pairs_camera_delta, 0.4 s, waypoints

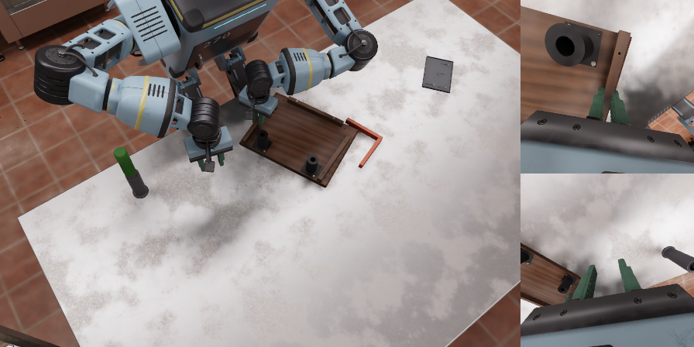R -129 -26 1175, -1 47 88, -94 30 -17, 40. L -7 -172 1427, -1 48 87, -86 -44 24, 12. Base. Camera 1961, 1 -48 -88

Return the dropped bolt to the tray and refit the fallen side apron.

R: position x=+0 y=+0 z=+0 | L: position x=+0 y=+3 z=+5 rotation rx=+0.4 ry=-0.1 rz=+0.0 grip=-12 | base forward=+0 left=+0 turn_left=+0.0
